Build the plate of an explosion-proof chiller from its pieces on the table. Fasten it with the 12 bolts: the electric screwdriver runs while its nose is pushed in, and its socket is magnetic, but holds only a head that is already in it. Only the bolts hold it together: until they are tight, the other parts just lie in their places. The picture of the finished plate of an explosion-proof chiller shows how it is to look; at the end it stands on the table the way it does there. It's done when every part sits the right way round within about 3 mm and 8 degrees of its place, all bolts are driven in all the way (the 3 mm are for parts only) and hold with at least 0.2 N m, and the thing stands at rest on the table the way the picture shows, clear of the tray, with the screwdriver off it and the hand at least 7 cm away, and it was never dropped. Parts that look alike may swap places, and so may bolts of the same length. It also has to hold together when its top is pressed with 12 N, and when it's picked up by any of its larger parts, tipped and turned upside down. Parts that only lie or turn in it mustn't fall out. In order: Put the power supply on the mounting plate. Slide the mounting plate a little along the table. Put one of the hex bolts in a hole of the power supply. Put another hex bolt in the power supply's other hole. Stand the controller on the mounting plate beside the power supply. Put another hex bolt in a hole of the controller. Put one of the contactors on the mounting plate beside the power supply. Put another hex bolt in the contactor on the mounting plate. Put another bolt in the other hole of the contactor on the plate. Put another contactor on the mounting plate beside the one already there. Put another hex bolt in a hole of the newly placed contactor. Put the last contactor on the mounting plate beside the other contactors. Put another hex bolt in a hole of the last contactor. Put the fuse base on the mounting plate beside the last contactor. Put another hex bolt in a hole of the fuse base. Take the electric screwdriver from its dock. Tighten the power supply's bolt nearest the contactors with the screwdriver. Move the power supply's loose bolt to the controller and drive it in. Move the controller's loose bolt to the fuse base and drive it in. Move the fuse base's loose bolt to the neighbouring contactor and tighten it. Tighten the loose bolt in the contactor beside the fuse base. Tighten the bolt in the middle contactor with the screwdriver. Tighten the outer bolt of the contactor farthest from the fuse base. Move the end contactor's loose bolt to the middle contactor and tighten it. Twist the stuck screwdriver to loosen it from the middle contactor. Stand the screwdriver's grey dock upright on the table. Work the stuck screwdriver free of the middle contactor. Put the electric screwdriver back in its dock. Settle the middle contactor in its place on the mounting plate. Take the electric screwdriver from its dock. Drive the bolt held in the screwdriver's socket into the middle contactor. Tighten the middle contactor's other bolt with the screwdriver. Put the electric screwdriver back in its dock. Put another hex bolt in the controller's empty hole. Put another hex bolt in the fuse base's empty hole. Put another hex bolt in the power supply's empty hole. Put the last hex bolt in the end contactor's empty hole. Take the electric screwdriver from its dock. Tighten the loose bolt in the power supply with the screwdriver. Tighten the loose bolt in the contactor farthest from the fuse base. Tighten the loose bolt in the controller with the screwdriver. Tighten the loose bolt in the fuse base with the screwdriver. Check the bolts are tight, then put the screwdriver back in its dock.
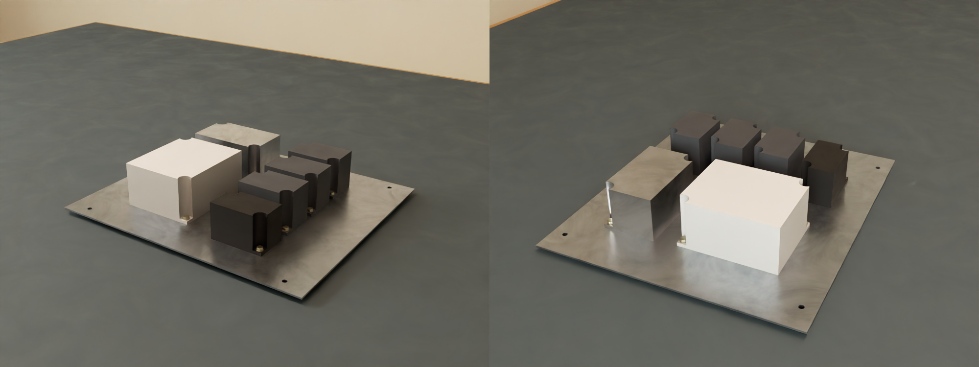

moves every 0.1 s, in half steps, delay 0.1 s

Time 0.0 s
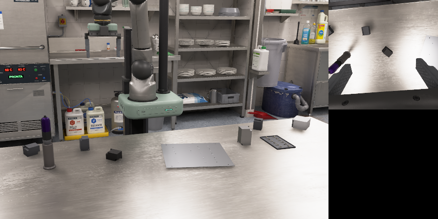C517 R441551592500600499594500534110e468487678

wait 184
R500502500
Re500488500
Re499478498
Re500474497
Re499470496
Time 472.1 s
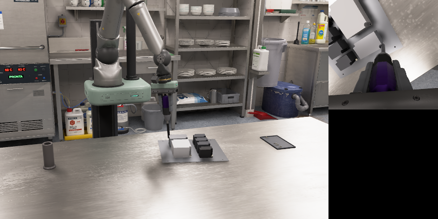C517 R503612610510599494409512540031e452479631

R498482501509590492500
R498482501508590494500
R498482501509590495500
R498480501510590494500
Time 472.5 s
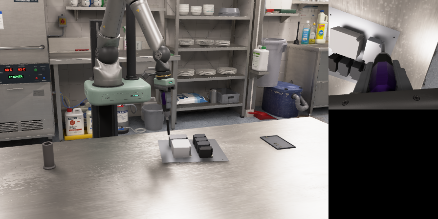C517 R504608611512599493458511590031e453476638

R500480500509590492500
R500480500508590494500
R500482500508588494500
R500484500508578494500
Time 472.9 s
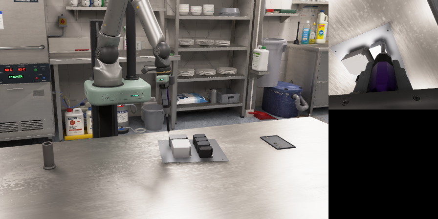C517 R505604610512599492527505596031e455473645

R498488501506558495500
R497492500503536497500
R498496501502516499500
R500498500
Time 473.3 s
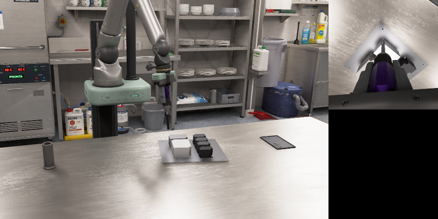C517 R506602610512599491561500579031e456472649

hold
hold
hold
hold
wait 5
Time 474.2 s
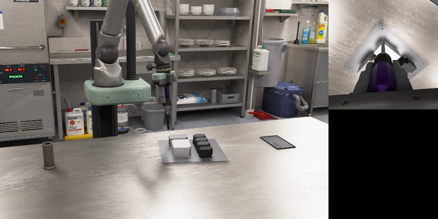C517 R506602610512599491562500579031e456472649

hold
hold
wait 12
R501498492
R503498479501500502500
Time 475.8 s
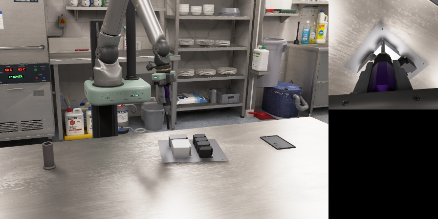C517 R506602610512599491562500579031e456472649

R506498461
R512498446501500502500
R511498441503500503500
R512498446
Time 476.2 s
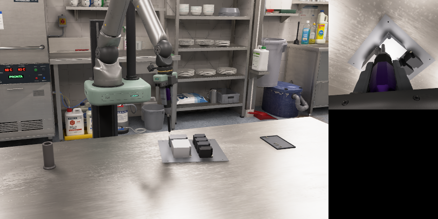C517 R507602600511599493562499579031e457474644

R509498458
R506496474500500503500
R502496487
R502498496500500500500
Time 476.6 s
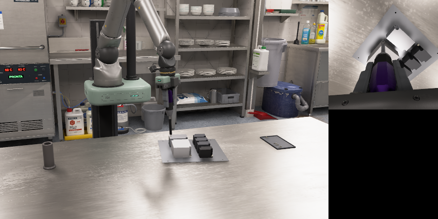C517 R509602592509599493562500579031e459478638

hold
hold
hold
hold
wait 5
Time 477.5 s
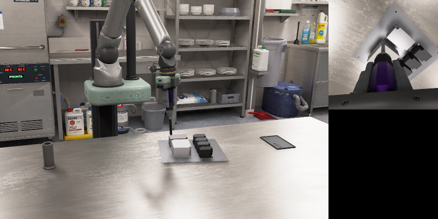C517 R509602591509599493562500579031e459478638

hold
hold
hold
hold
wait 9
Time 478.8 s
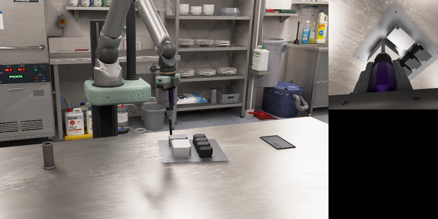C517 R509602591509599493562500579031e459478638

hold
R500502500
R500510500
R500522500
R502536499
